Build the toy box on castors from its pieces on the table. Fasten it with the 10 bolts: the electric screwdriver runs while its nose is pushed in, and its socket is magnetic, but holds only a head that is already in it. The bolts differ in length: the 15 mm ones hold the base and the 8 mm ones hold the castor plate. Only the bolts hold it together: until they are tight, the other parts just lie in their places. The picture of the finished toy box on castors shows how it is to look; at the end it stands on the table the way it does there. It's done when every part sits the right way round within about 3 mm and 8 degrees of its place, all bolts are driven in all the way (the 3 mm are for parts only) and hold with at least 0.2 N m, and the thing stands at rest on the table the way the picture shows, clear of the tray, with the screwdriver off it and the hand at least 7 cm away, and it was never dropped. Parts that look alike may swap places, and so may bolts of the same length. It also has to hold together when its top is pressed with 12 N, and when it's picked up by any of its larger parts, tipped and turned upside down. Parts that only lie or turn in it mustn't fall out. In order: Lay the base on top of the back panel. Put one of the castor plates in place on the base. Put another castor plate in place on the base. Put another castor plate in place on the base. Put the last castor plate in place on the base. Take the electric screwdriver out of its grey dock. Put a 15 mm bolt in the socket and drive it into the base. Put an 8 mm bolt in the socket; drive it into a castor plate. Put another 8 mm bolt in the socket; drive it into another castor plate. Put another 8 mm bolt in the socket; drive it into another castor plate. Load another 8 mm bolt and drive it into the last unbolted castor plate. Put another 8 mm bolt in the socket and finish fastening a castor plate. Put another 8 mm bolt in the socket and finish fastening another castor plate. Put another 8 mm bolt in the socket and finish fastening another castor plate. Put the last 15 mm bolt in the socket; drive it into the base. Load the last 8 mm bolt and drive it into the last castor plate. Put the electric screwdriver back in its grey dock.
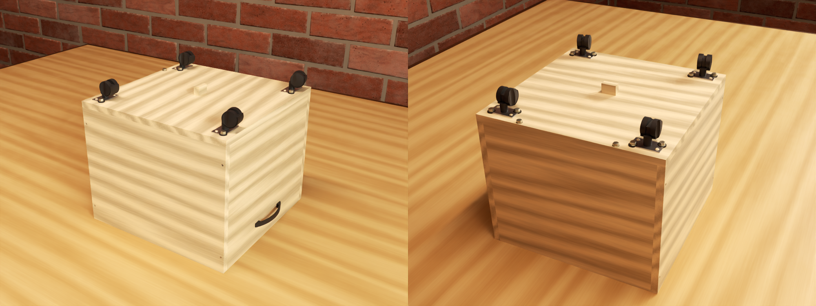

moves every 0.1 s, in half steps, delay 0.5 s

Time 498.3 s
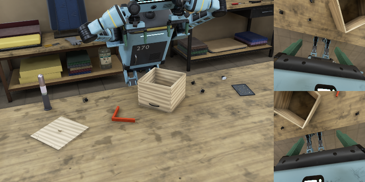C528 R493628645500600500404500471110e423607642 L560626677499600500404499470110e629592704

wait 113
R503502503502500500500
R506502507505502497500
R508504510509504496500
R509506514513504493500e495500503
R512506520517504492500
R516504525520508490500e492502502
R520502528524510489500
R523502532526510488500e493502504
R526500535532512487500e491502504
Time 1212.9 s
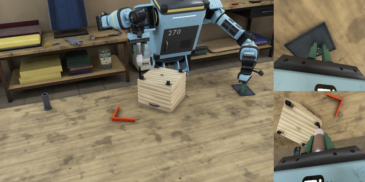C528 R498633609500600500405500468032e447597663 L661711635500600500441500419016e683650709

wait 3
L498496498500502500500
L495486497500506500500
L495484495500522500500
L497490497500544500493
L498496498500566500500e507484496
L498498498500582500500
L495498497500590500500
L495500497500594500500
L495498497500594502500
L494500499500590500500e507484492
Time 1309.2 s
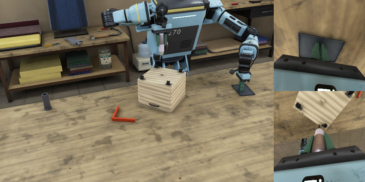C528 R532633648499600499405499468032e456591656 L659711640499600500496500600006e689642710

hold
hold
hold
hold
hold
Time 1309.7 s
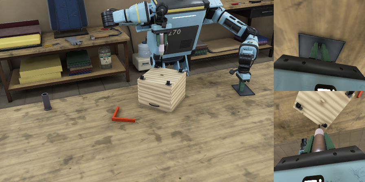C528 R532633648499600499405499468032e456591656 L659711640499600500496500600012e689642710

hold
L500498500
L496490501500498500500
L494484499500496500500
L489486498500492500500
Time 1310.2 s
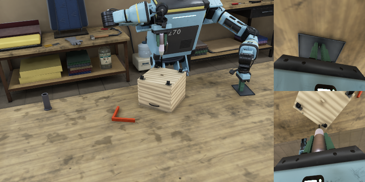C528 R532633648499600499405499468032e456591656 L659711640499600500496500600012e689642710

L489492498500492500503
L491496498500494500500
L495498497500496500496
hold
hold
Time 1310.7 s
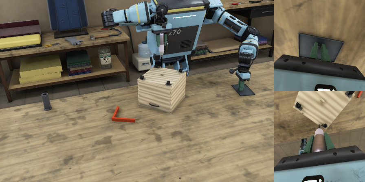C528 R532633648499600499405499468032e456591656 L658709641500600500493500600012e689642710

L500500500
hold
hold
hold
hold
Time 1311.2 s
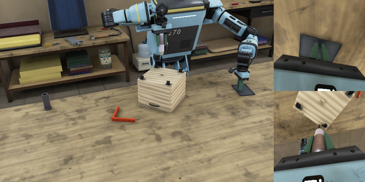C528 R532633648499600499405499468032e456591656 L657709640500600500489500599010e689642709

hold
hold
hold
hold
hold
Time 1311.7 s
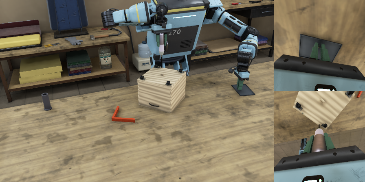C528 R532633648499600499405499468032e456591656 L657708640500600500489500599010e689642709

hold
hold
hold
hold
hold
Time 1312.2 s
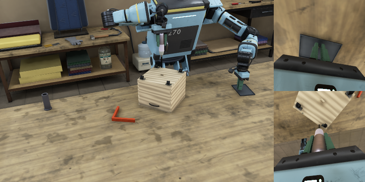C528 R532633648499600499405499468032e456591656 L657708640500600500489500599010e689642709

hold
hold
hold
hold
hold
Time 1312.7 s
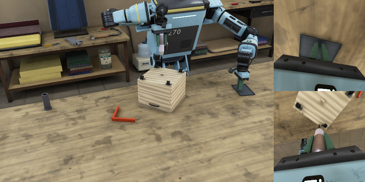C528 R532633648499600499405499468032e456591656 L657708640500600500489500599010e689642709

hold
hold
hold
hold
hold
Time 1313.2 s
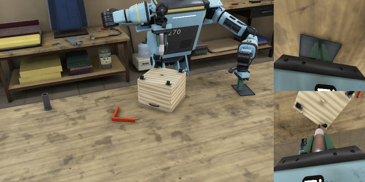C528 R532633648499600499405499468032e456591656 L657708640500600500489500599010e689642709

hold
hold
hold
hold
hold
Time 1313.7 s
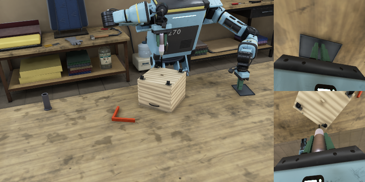C528 R532633648499600499405499468032e456591656 L657708640500600500489500599010e689642709

hold
hold
hold
hold
hold
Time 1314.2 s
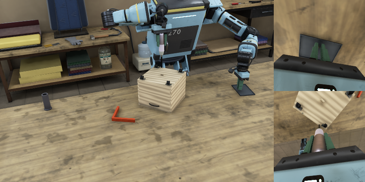C528 R532633648499600499405499468032e456591656 L657708640500600500489500599010e689642709

hold
hold
hold
hold
hold
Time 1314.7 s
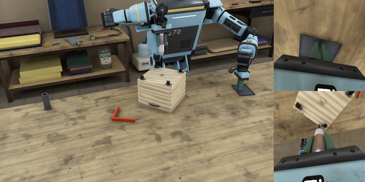C528 R532633648499600499405499468032e456591656 L657709640500600500489500599010e689642709

L498502500
L498504500
hold
L500504500
L500506500
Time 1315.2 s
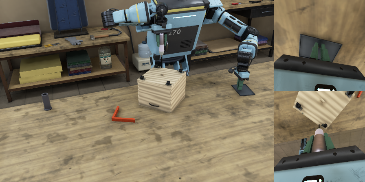C528 R532633648499600499405499468032e456591656 L657709640500600500489500599010e689642709

L500508500
L500508500
L500506500
L500506500
L500506500
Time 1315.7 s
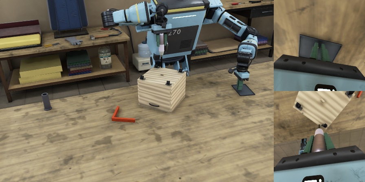C528 R532633648499600499405499468032e456591656 L656709640500600500489500599010e688642709

hold
hold
L500500500500500500497
L500502500
hold
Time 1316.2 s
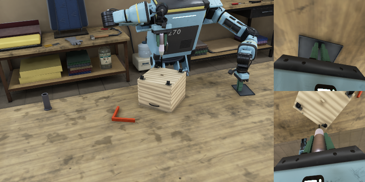C528 R532633648499600499405499468032e456591656 L656711640500600500489500599010e688643709

hold
hold
hold
L500502500
hold
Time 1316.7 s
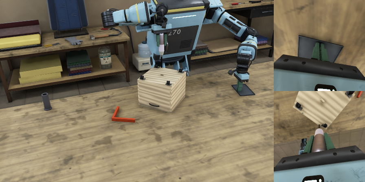C528 R532633648499600499405499468032e456591656 L656711640500600500489500599004e688643709

L504502499
hold
L506502501
hold
hold
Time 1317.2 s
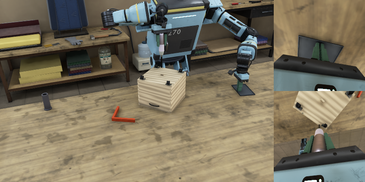C528 R532633648499600499405499468032e456591656 L656711640500600500489500599004e688643709

L502502500500500500495
hold
hold
hold
hold
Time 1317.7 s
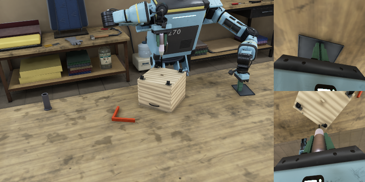C528 R532633648499600499405499468032e456591656 L657711640499600500489500599004e688643710

hold
hold
hold
hold
hold
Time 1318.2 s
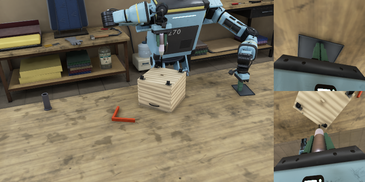C528 R532633648499600499405499468032e456591656 L657711640500600500489500599002e688643710

hold
hold
hold
hold
L500492500
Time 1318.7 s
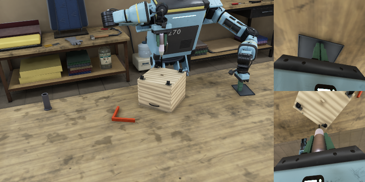C528 R532633648499600499405499468032e456591656 L657711640500600500489500599002e688643710

R502508502 L498476500
R502510502 L485462497497484507500
L468460494495456517500
R500508502 L452462494495434526500
L439462491497420535500e505510515
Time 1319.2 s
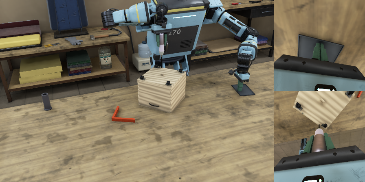C528 R532633648499600499405499468032e456591656 L657711640500600500489500599002e688643710

L434460487502412540500
L434460485507412543500
L435462483512414547500
L435466481518416547500
L435466483525418550500
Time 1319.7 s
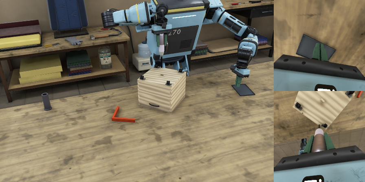C528 R532633648499600499405499468032e456591656 L649702639486599494454499589002e690643712

L436464487528420553500e488526513
L438462489532424557500
L434460489539430557500
L432460490543434560500
L436458489546438562500
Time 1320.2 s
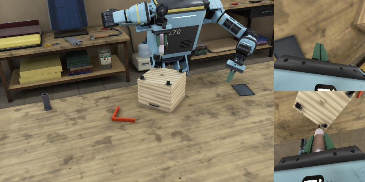C528 R532633648499600499405499468032e456591656 L631691635456588481412461527002e687650715

L436458489550442563500
L437458491554448564500
L437456493559454565500
L437454493561458567500e466532503
L439456492558466563500
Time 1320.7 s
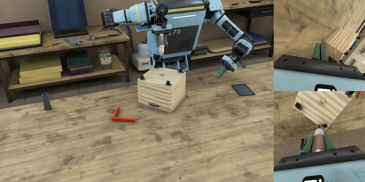C528 R532633648499600499405499468032e456591656 L614680632431565470450426454002e682659718

L445462491553474558500
L455472491545482548500
L470480492532488534500
L482488494519494523500
L491492498511496512500
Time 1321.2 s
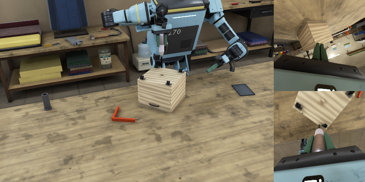C528 R532633648499600499405499468032e456591656 L597668630415536462521457412002e672668719

L496496499508498507500
L498498498
L500498498502500502500
L500498498
L500500498500500502500
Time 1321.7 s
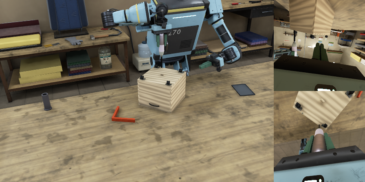C528 R532633648499600499405499468032e456591656 L588662628410517460540496408002e665672719

hold
hold
hold
hold
hold
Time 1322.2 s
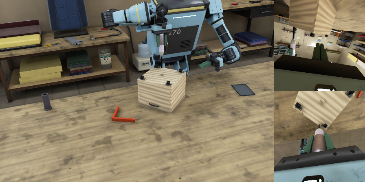C528 R532633648499600499405499468032e456591656 L587661627410517460541500409002e665672718

hold
R500504502
R500500500
R500500500504498499500
R500500500502494500500
R500500500502494500500
R500500500
R500498502
hold
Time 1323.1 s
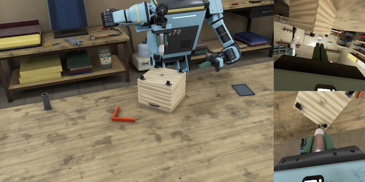C528 R532633648499600499405499468032e456591656 L587661627410516460541501409002e665672719

R498496502
R498494502
R498492502
R498490502
R500490500
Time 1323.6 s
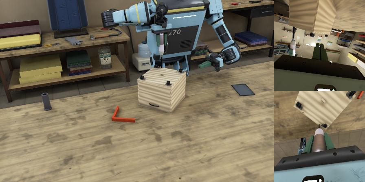C528 R532633648499600499406499465032e456591656 L587661627410516460541501409002e665672718

R502488498
R500478500
R498464502
R500448502500504500500
R505436497500506500500
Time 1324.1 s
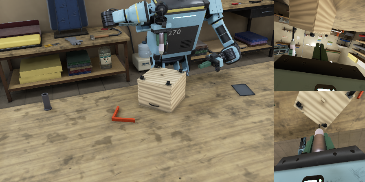C528 R531631648500600500406500466032e456591656 L587661627410516460541500409002e665672718

R532446487
R567470478500502500500e562466466
R588490471 Le502498500
R593496468e584478464
R591504468500500500500 Le503510497
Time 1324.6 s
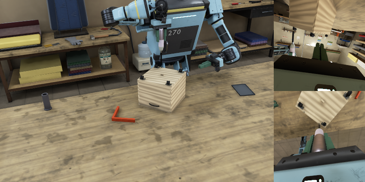C528 R532622648500600500406500467032e458586656 L587661627410516460541501409002e665672718

R591490466
R593494464
R594508460
R595502464
R588502471
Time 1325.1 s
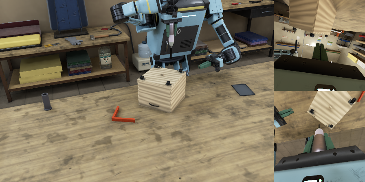C528 R551617641499600501405500469032e479580646 L587663627410516460541501409002e665673718

R572502481
R552504485
R534504489 L498500500
R523506493
R511506496
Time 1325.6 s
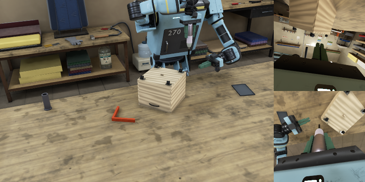C528 R576617632499600501405500469032e504578641 L587661627410516460541501409002e665672718

R506506499 L500500500
hold
R502502500
hold
hold
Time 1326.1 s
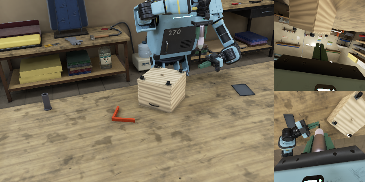C528 R587618629500600500405500469032e513579641 L587661627410516460541501409002e665672718

hold
hold
hold
hold
hold
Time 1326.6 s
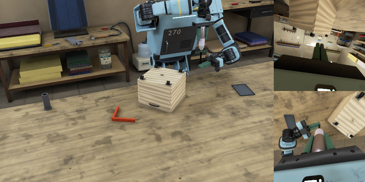C528 R588620628500600500405500469032e513579641 L587661627410516460541501409002e665672718

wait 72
R498498500
hold
R498502498
R498504498
R498506498
R500506500
R500506500
R500506500
R500506500
